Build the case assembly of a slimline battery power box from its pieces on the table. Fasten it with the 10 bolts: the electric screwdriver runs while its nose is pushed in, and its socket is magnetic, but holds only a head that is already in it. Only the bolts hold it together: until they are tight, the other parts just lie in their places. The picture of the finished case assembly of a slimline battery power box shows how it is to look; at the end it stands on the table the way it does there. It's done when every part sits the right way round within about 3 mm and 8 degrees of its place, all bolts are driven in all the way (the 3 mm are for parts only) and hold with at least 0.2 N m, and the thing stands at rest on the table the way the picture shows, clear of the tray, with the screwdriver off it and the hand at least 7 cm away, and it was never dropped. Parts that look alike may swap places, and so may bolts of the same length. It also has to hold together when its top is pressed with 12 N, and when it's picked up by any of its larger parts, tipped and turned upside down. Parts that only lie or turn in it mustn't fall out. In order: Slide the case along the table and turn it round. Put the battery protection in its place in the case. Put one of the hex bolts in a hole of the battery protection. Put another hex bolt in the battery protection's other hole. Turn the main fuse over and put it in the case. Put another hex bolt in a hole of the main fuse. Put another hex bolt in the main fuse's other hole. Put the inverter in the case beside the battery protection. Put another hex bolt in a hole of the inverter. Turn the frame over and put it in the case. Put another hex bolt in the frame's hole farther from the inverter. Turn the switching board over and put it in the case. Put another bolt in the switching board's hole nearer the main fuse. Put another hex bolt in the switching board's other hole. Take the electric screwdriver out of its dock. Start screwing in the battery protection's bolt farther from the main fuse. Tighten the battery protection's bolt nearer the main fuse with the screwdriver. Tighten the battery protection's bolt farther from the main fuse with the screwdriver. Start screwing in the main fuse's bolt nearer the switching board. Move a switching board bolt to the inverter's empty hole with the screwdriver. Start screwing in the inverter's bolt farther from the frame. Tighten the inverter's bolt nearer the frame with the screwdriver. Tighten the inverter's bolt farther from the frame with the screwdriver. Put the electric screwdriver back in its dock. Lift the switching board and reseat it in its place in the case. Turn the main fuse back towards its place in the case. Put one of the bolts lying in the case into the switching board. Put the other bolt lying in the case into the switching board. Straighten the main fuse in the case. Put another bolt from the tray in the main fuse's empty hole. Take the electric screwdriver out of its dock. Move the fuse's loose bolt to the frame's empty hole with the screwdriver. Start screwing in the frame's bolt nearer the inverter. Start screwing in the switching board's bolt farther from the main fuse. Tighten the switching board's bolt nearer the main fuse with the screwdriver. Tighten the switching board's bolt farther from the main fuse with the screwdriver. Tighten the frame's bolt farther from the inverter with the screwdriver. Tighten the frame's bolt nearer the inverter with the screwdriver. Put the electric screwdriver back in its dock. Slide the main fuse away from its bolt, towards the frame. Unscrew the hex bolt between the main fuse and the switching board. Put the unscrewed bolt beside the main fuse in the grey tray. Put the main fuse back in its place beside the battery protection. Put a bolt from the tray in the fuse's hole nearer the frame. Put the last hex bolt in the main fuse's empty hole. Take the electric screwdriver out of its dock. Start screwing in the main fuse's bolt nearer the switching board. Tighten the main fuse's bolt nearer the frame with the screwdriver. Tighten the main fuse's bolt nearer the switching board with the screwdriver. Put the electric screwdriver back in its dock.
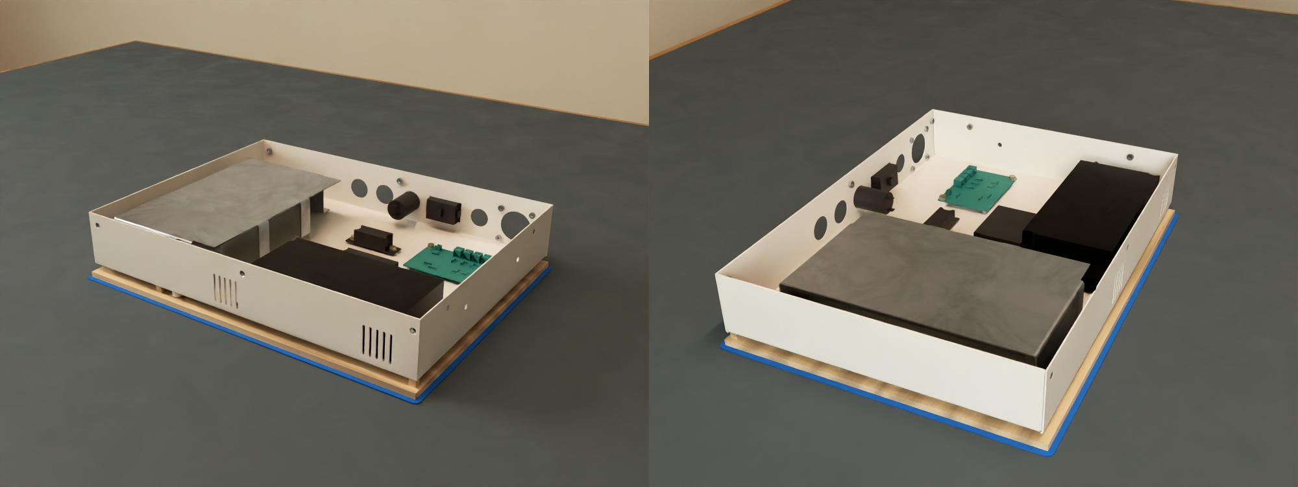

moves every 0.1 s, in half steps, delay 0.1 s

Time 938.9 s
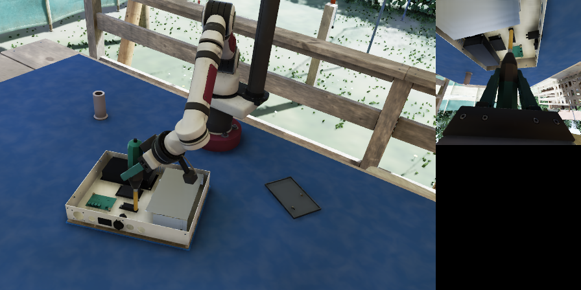C536 R463660436443575533449498414034

R500492503
R500478503
R500468500
R503470500
R501478498
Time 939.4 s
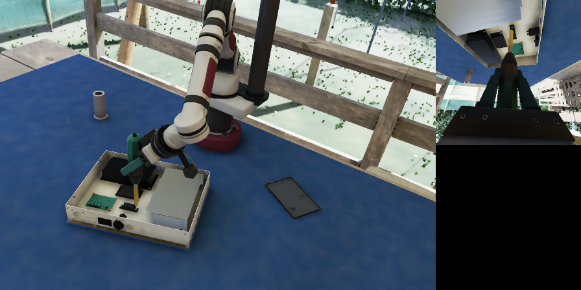C536 R463656437444576534449500414034

R501490498
hold
hold
hold
hold
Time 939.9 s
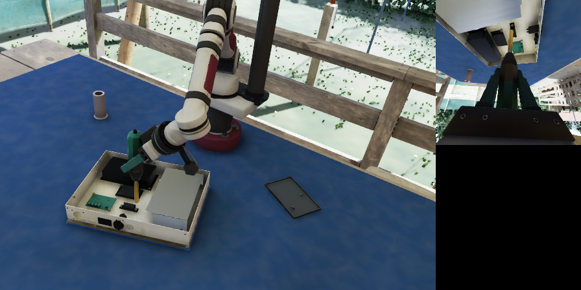C536 R463654437444575534448500414034

hold
hold
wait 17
R500500497
R498508489
R497518480
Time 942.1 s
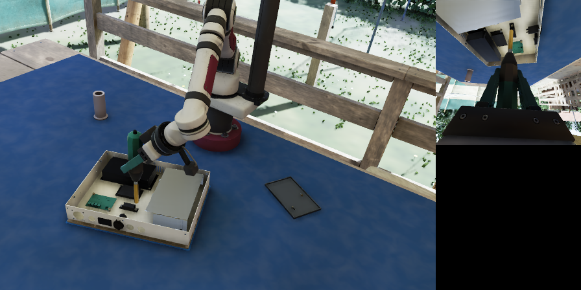C536 R463655436444575534448500414034

R499520484
R500516493
R501510498
R500508500
R502506501
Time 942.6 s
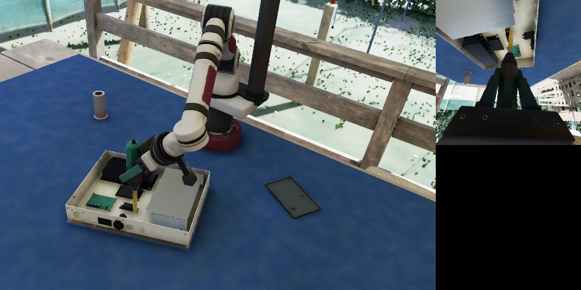C536 R463659434443575534449500414034

R502506501
hold
hold
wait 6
R500500500
R499502502
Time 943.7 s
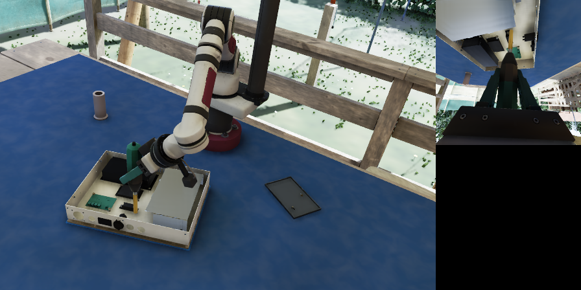C536 R463661434444575534449500414034

hold
R500498503
R502498504
hold
R502498501
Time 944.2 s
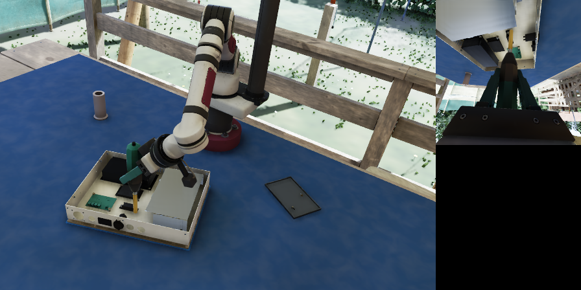C536 R463661434443575534449500414034

hold
hold
R500498500
hold
R500498497
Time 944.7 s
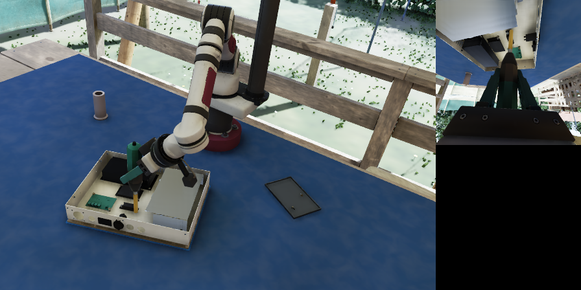C536 R463661435444575534449500414034

R502492497
R501486498
hold
R500496500
hold
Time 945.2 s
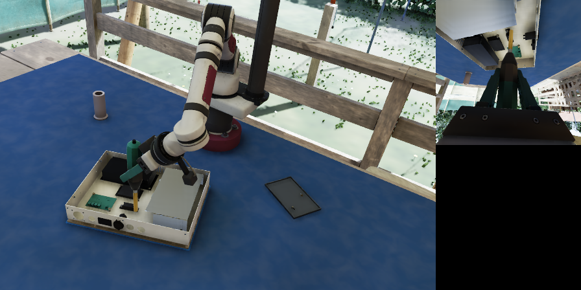C536 R463660434444575534448500414034

hold
hold
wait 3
R500490503
R501478506
R501472508
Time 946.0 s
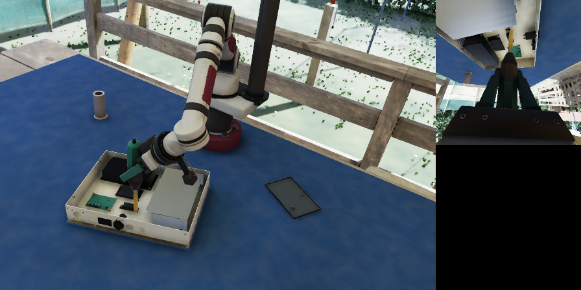C536 R463659435443575534449500414034

R503476512501500498500
R502484511
hold
R502498501500502500500
hold
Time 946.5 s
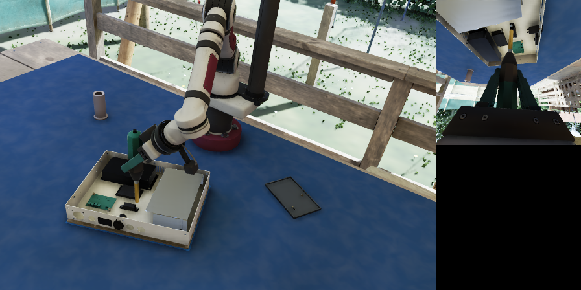C536 R463654437444576534449500414034

hold
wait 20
R500498500
R502500504496500502500
R504502508490500503500
R505502511489500505500
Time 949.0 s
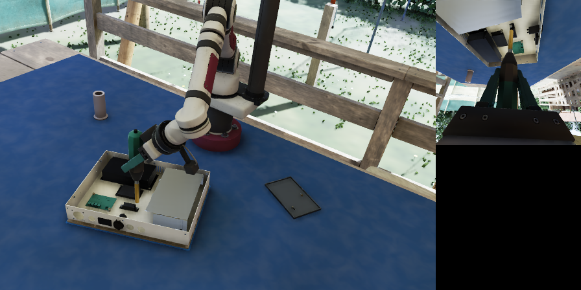C536 R464655438443576532448498414034

R505504514489500505500
R505504514489500505500
R505502514489500505500
R507502515488502503500
R507504515488502503500
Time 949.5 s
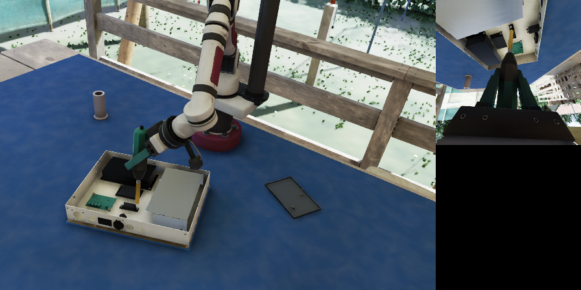C536 R465656441440576524449486415034

R507506515489500505500
R507504515488500506500
R504502515486500505500
R504502515488502503500
R507504515488502503500
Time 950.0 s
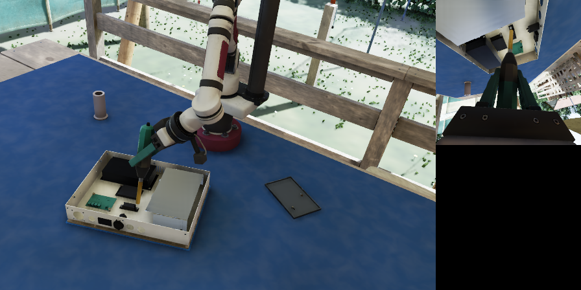C536 R466658445437576514450473418034

R507506515486500505500
R505506516485500507500
R507506515488502506500
R504510505493500503500
R500514497
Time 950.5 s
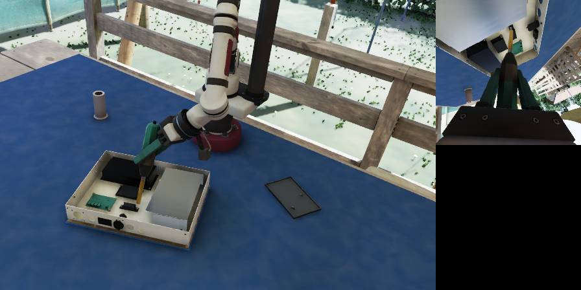C536 R468660449433574505451461422034

R498512496
R500506497
hold
hold
R500498500
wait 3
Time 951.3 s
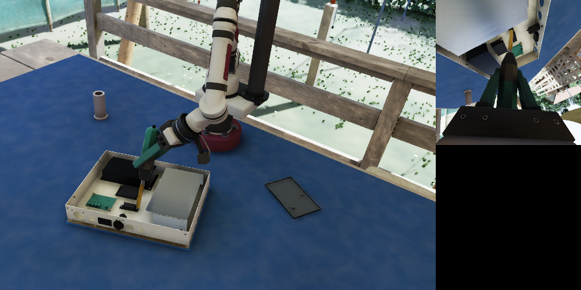C536 R467662448433574505451461422034

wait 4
R500500500
hold
R498504499
R498510496
hold
hold
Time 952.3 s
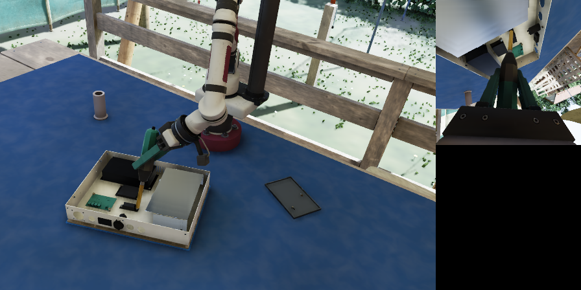C536 R467664448433574505451461422034

R500502500
R501500498501500498500
R499496492505500496500
R495496486512500494500
R493496483515500493500
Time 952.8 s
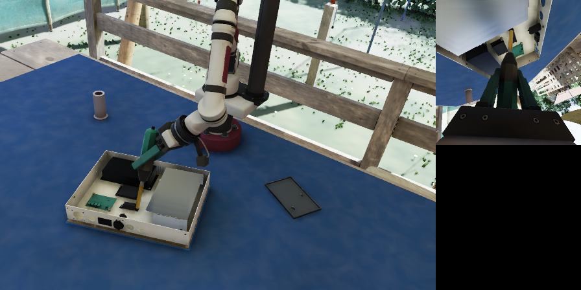C536 R467663447434575509450465421034

R492494480515500493500
R492494480514498495500
R494496481514498495500
R494496481512498494500
R494498481512500494500
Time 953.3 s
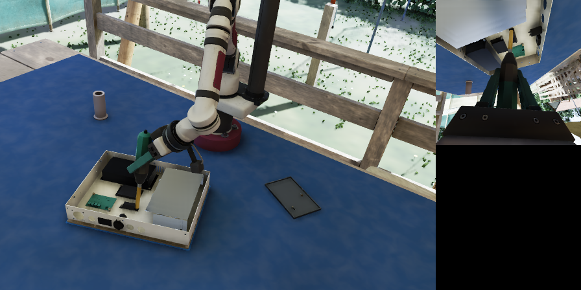C536 R465661443439576522448482417034

R492498480514498495500
R492498480512498494500
R491498479512498494500
R492498480512500494500
R495498486505500496500
